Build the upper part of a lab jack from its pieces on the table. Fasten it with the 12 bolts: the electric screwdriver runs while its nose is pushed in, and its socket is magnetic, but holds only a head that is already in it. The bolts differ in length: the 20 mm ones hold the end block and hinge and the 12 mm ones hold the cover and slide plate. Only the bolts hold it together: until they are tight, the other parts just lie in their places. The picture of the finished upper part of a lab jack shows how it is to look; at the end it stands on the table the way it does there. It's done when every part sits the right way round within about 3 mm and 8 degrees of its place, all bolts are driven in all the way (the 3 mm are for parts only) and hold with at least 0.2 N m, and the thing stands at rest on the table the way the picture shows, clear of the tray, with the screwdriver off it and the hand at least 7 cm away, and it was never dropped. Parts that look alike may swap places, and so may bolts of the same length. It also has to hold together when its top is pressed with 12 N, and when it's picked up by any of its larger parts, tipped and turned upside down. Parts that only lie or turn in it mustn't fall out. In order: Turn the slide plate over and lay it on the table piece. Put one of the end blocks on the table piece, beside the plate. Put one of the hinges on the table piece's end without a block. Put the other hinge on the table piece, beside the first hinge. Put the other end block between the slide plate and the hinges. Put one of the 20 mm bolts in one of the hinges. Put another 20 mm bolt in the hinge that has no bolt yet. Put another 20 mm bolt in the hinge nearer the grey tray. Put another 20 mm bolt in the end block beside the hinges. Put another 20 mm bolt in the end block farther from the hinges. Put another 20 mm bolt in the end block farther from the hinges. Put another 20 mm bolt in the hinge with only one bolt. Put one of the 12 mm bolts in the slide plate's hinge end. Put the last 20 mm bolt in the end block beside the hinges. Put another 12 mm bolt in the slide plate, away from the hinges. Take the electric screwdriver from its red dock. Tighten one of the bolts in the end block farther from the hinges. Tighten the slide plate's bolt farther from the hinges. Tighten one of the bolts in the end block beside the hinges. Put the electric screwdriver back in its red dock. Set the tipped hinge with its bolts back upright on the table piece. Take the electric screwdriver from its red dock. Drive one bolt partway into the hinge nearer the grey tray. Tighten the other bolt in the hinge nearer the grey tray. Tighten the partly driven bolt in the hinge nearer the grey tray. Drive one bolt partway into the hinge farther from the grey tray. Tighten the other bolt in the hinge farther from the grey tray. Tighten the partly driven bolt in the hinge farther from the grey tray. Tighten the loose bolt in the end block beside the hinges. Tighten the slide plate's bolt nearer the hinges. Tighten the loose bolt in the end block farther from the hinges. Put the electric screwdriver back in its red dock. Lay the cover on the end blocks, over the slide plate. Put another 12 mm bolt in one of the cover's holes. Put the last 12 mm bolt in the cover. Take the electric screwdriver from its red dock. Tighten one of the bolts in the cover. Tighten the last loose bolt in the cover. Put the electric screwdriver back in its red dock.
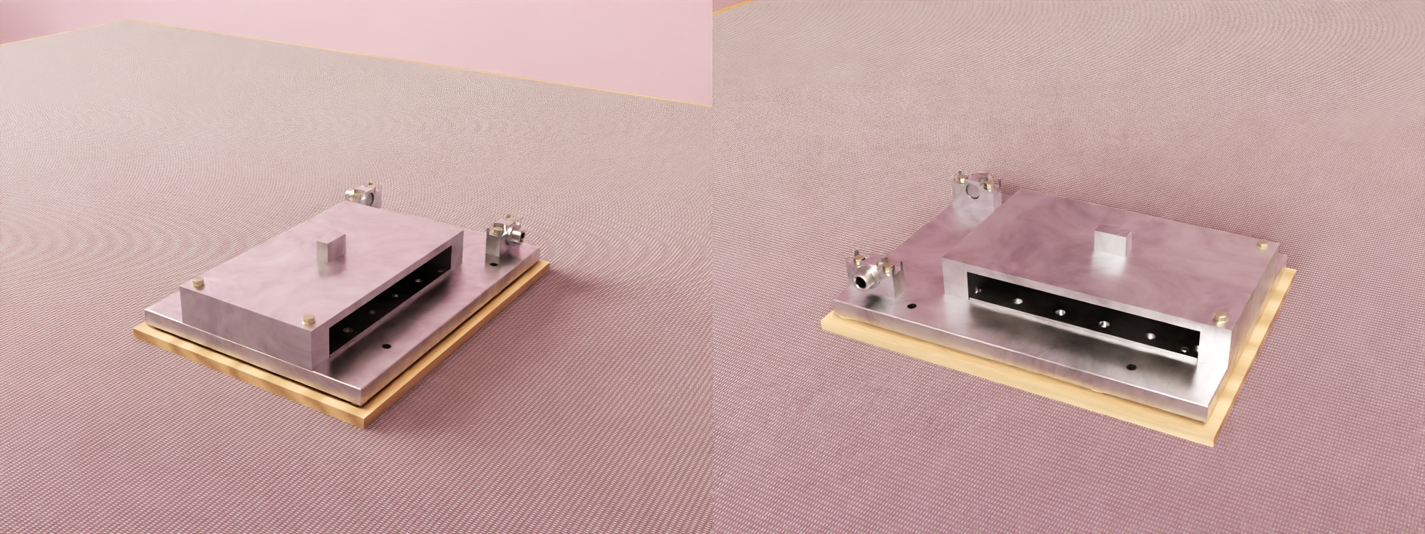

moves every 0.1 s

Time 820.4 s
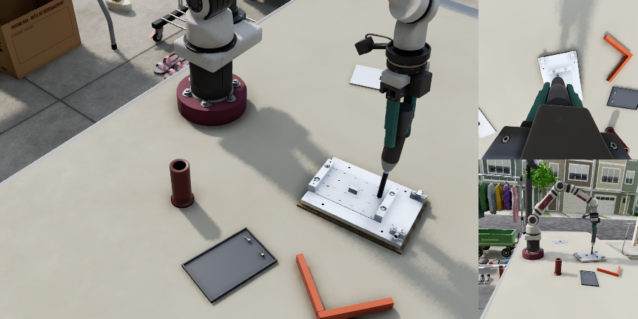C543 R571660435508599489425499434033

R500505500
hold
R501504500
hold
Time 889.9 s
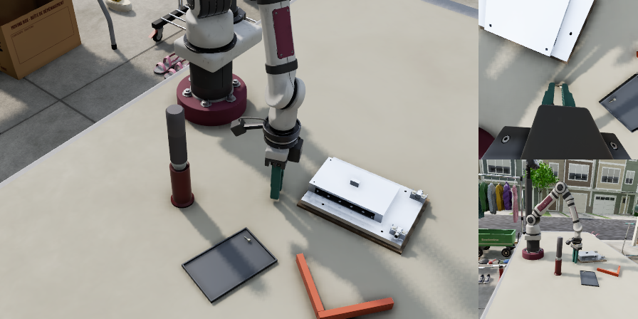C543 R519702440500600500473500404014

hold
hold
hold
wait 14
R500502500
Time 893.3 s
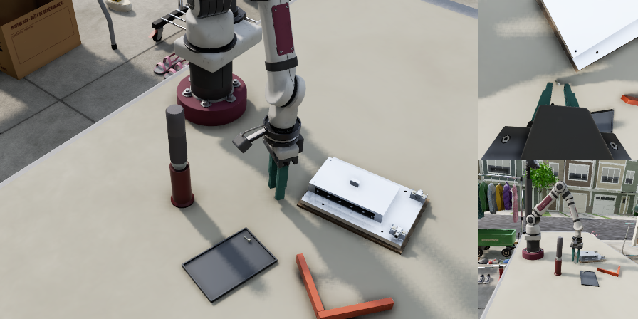C543 R519700439500600499541500409022

R501500499500470500500
R500500498500470500500
R500500498500470500500
R500500498500469500500
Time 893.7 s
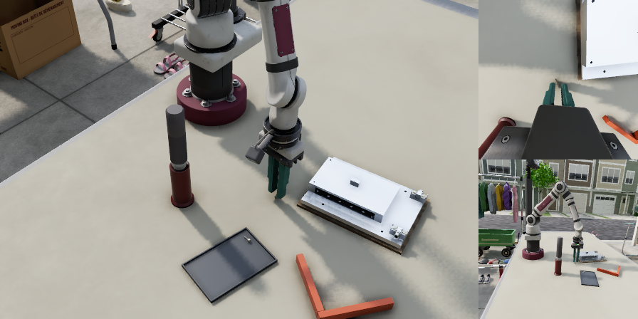C543 R520700439500600500572500431012

R500500498500470500500
R500501498500471500500
R500502499500473500500
R500503499500479500500
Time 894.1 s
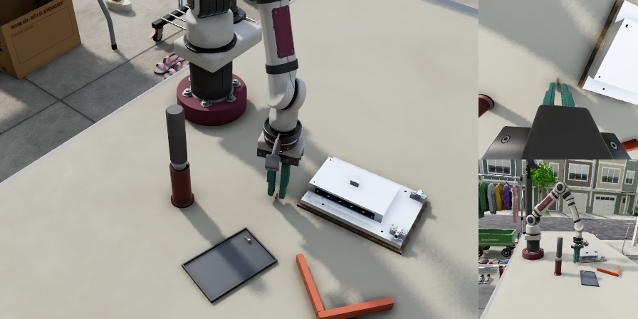C543 R520701438500600500595500470012

R500503499500485500500
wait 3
R500500500500500500500
hold
hold
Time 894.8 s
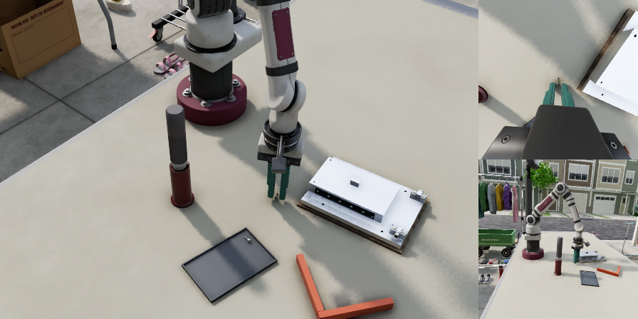C543 R520702438500600500598500479012

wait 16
R500501500500501500500
R499504500500502500500
R499506500500503500500
R499506500500503500500
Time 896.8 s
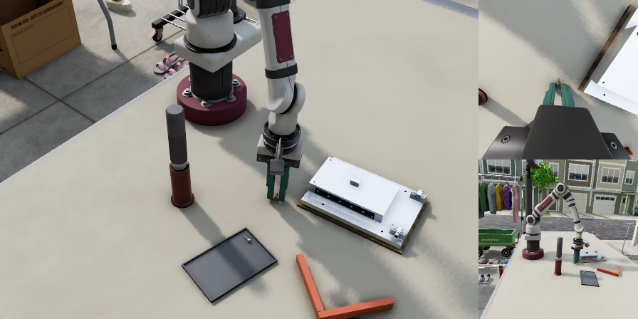C543 R520703438500600500597500477012

R499505499500503500500
hold
hold
R500500500500500500488
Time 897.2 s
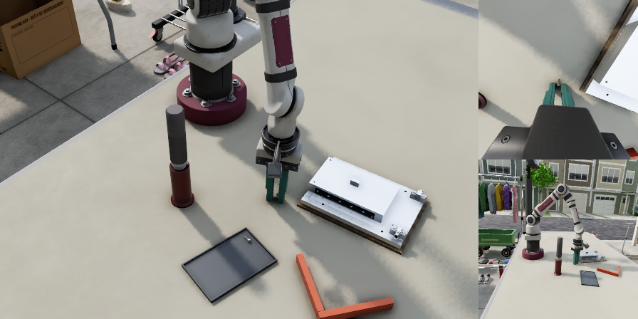C543 R519704438500600500597500474012

hold
hold
hold
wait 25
R500498500
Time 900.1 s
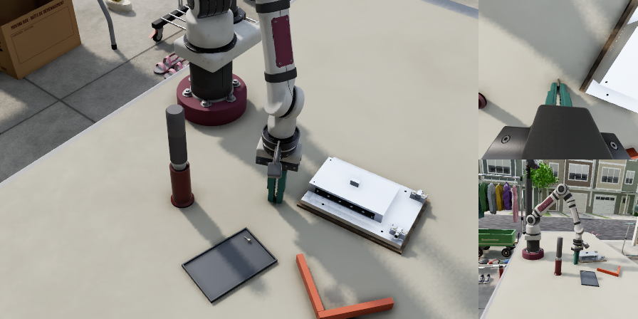C543 R519704438500600500597500474005

R500493500
R501486500499500500500
R506479500496500501500
R511476499492501502500
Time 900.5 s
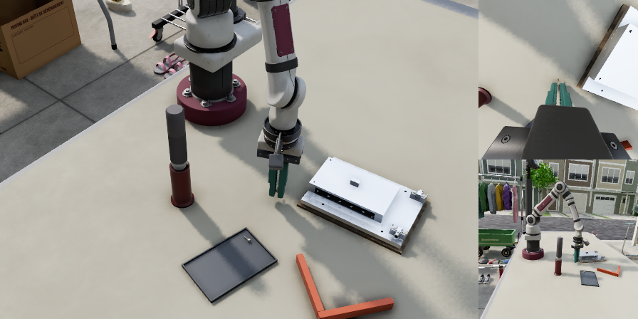C543 R520699438500600497597499474005

R515481498489501503500
R517487498487501504500
R517491498487501503500
R516492499487501503500
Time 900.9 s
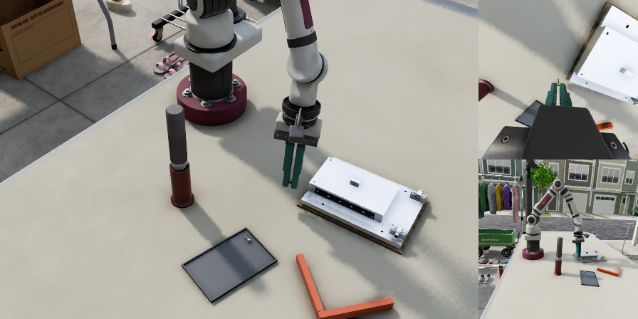C543 R526693437495598482596500473005

R516492499487501503500
R516492499486501503500
R518493499484502503500
R520494501481502505500
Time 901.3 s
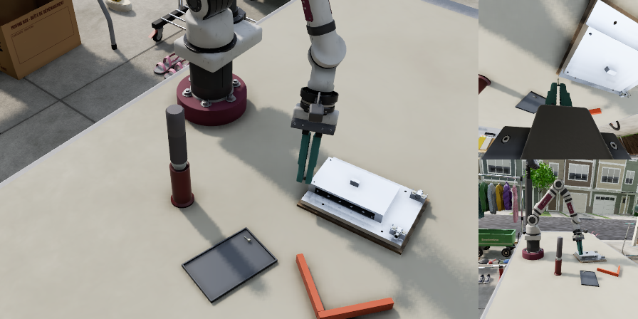C543 R534689436489591460596499472005

R522494505477502506500
R523494509473502506500
R522496515471502506500
R519498520471502506500
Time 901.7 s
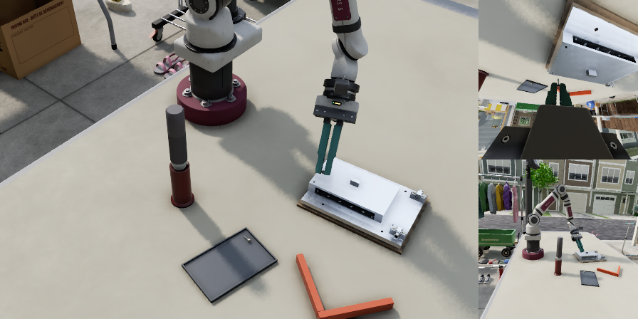C543 R543686440480569430595497469005

R513500526471502507500
R509501529472502507500
R507502527474502507500
R505503523479503506500
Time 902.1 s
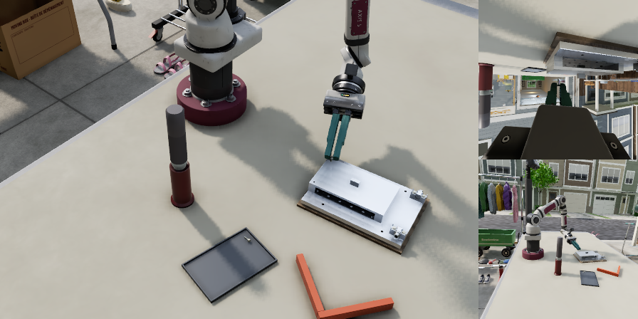C543 R548686451474533410595493470005

R503505516486502504500
R501506508493501502500
hold
R499502500
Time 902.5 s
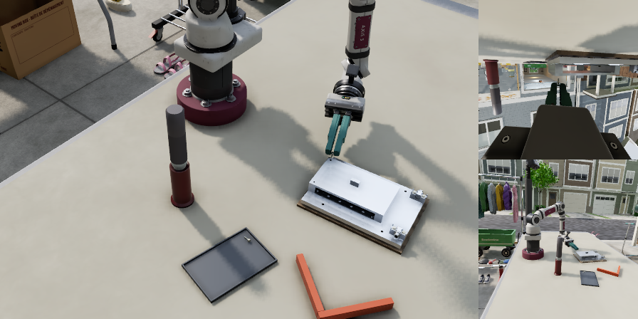C543 R548688456471519406595492469005

hold
hold
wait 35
R500501500
R500502499
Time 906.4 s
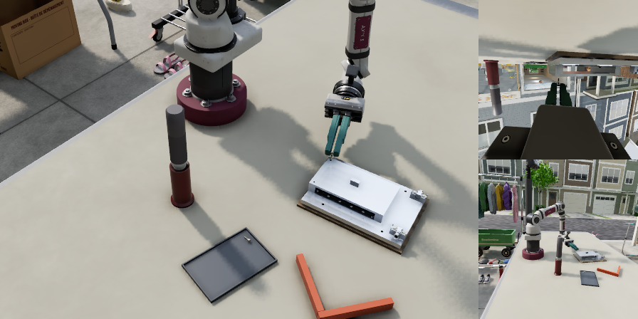C543 R548688456471520406595492469005

R500502499
R501502500
R501503501
hold
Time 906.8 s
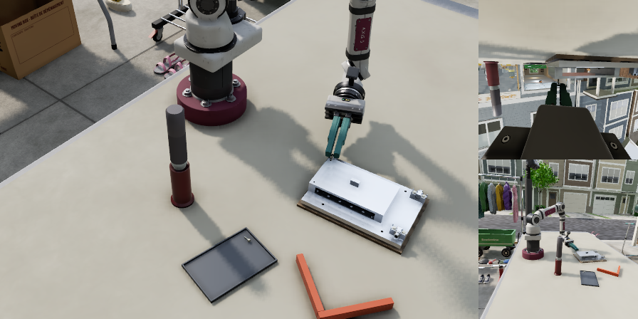C543 R549689456471520407595492469005

R500504500
R500506500
R500500500
hold
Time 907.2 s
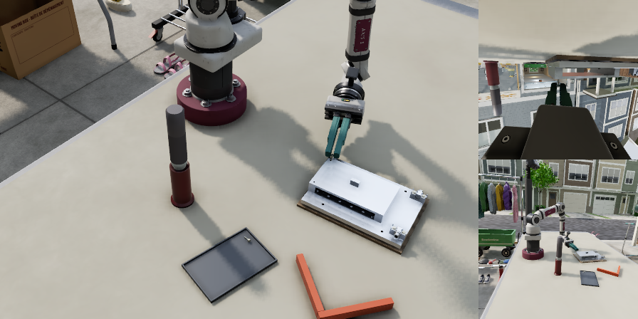C543 R549689456471520406595492469006

hold
hold
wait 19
R500500500499501500500
R499499500498501501500
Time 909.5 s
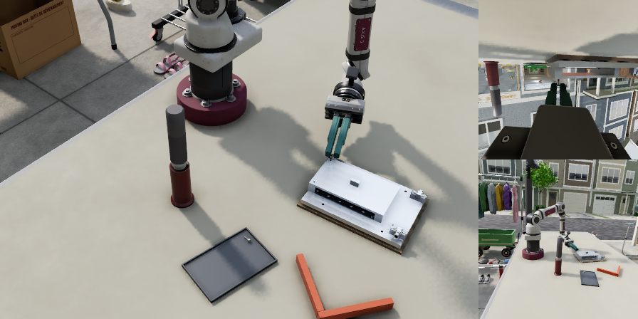C543 R548689456470520407594492468006

R499499500498501501500
R500500500
R500502500
hold
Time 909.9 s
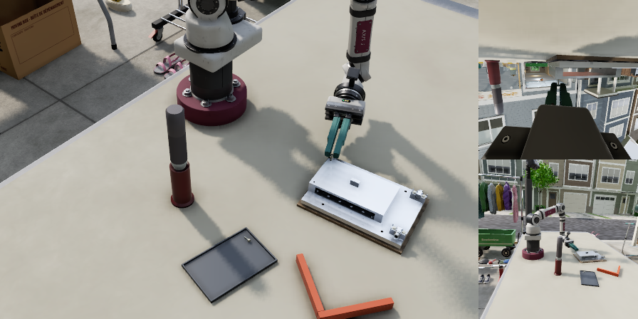C543 R548689456469518407594492467006

R500503500
R501505499
R501505500
R501502500
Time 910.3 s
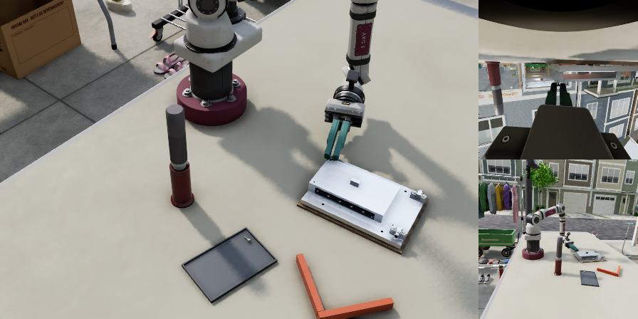C543 R548691456469517407594493467006

hold
hold
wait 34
R501500500500500500514
R501500500500500500506
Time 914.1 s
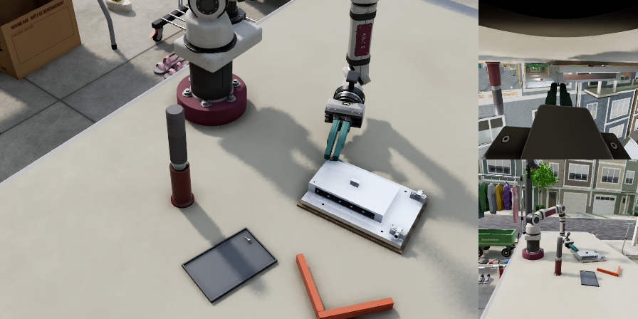C543 R548691456469518407594493467006

hold
hold
hold
hold
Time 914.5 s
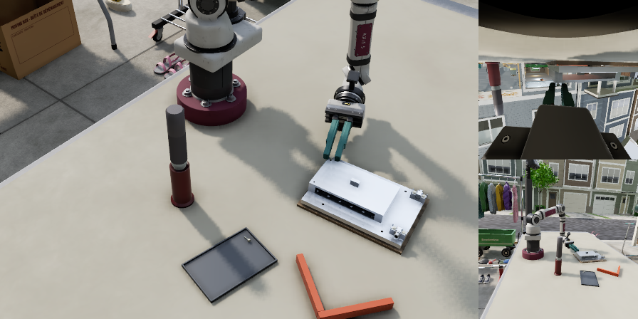C543 R548691456469518407594493467012

R500498500
R500492500
R499486500500501498500
R496483497500506493500
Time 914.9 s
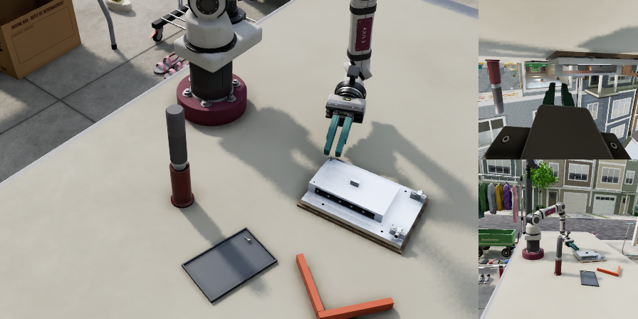C543 R548688456469518407594492467012

R494484494499513487500
R492489491498518482500
R491494489497520480495
R490496489495521479500
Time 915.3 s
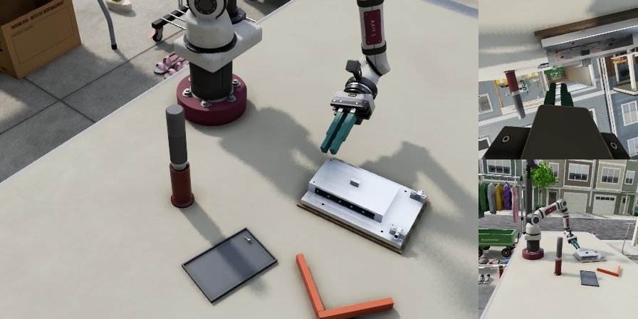C543 R544683452451527417576467444004

R490497489494522479500
R490497489494522479500
R490497489494522480500
R490498489493522481500
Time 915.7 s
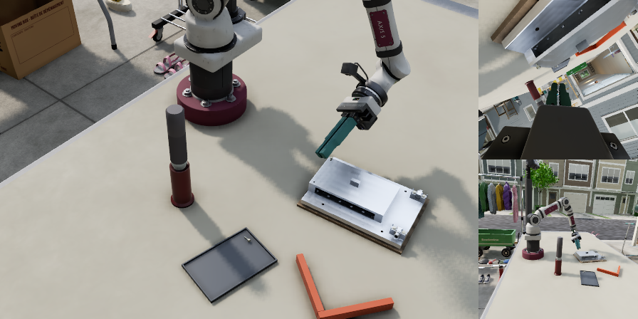C543 R540682447436537433541443429003

R490498489492523481500
R490499490491523482500
R491499490491523483500
R491498489490523483500
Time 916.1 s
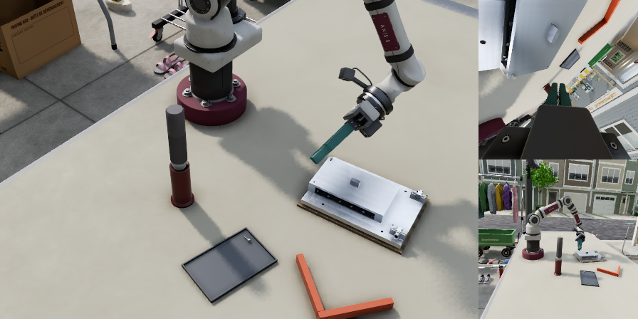C543 R536681443427548451500428430003

R490498489490524484500
R490499490489524485500
R491500491489524485500
R492500490489524486500
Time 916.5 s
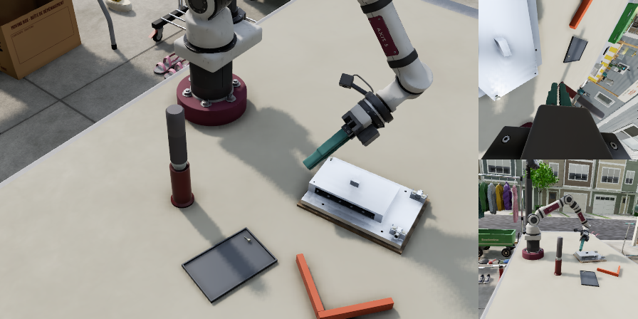C543 R532681439425559469460423450003

R492500490489524487500
R491500490488525487500
R491500490488525487500
R491500490488526488500
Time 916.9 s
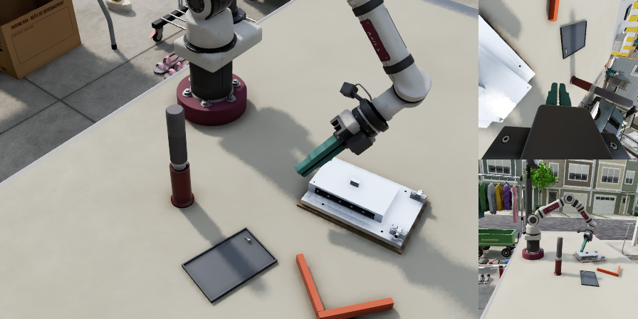C543 R528681435429569485433428482003

R491501490488526489500
R490501490488526490500
R490501491488526490500
R491501491488526491500
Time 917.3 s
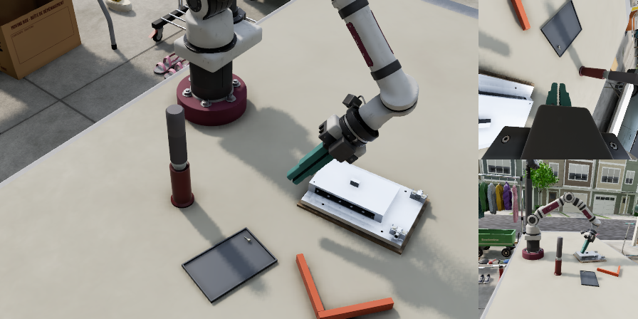C543 R524682431437578499424439522003

R491502491489526491500
R491502491489527491500
R491502491489527492500
R492501490489527493500
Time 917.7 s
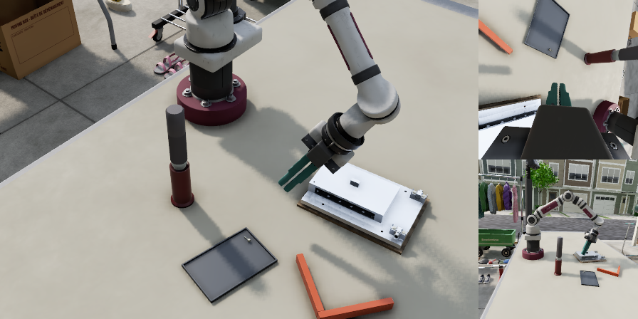C543 R521683428447584508432452555003

R492502489489527493500
R491502490489528493500
R491502491489528493500
R491502491490528493500
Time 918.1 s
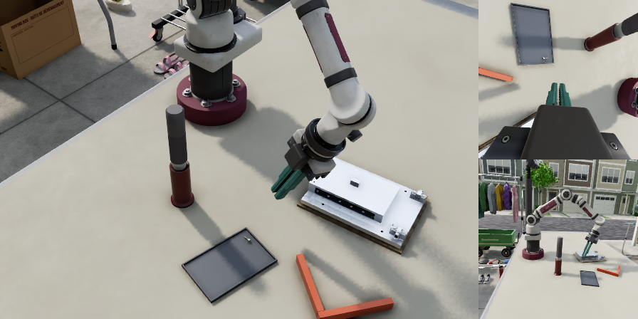C543 R517684423462592513461471588003

R491503491490528494500
R491505491490528494500
R492506491491528494500
R492505491491528494500
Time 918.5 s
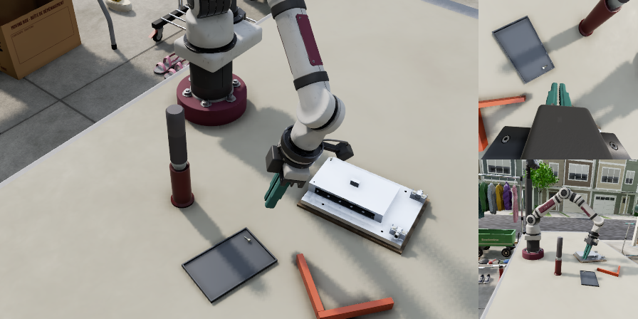C543 R514686419476596514499485599003

R492505491491529494500
R491506491491529494500
R491508491492529494500
R491511491492529495500
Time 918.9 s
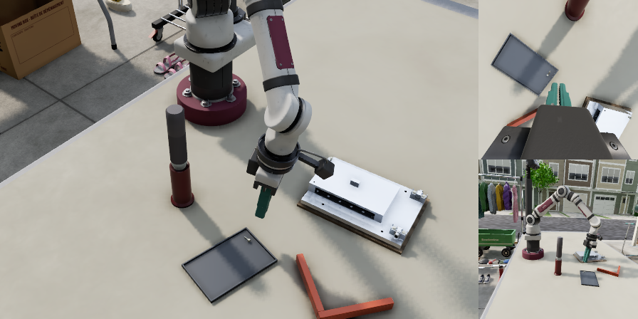C543 R511689415490599509540495592003

R491513491492528495500
R492517491492527494500
R493520492493524495500
R495521495496517497500
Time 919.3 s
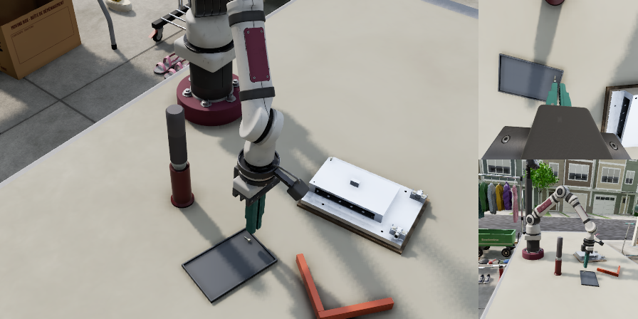C543 R508697412499600502570499571003

R497518497498509498500
R499510499
R500503500499501500500
hold
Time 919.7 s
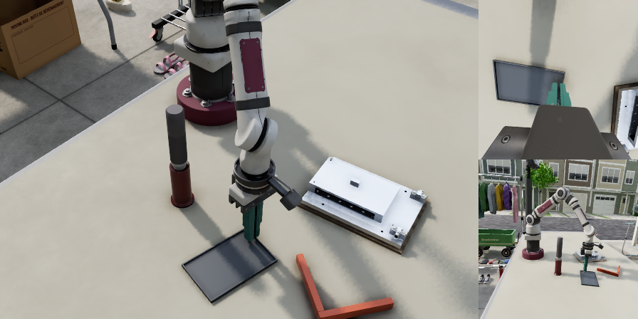C543 R507700411500600501574500567003

R500500500
hold
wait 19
R500502500
R500504500
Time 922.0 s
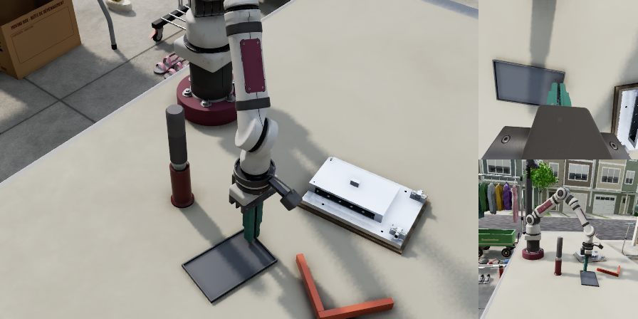C543 R507701411500600500574500567003

R500505500
R500504500
R498502498
R495501496
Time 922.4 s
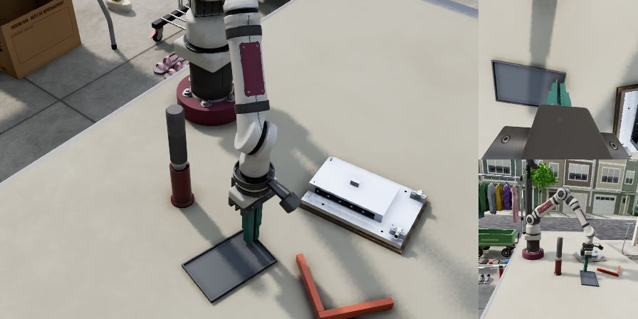C543 R507702411500600500574500567003

R493501494
R492502494
R493500496
R496498498500500500508
